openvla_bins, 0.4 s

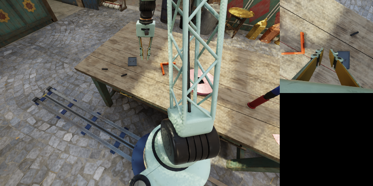R 41 -289 874, 1 68 73, -99 -7 8, 27. Base. Camera 663, 0 -56 -83

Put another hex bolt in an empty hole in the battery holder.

66 122 157 131 133 135 39 128 128 128
